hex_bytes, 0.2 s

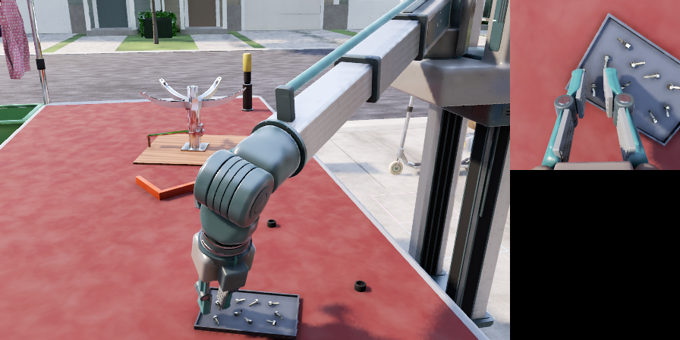R -59 421 557, -16 93 33, 91 0 43, 18. Base. Camera 456, 0 36 93, 100 0 0

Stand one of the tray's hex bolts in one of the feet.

8057FD80A800800800D10800800800
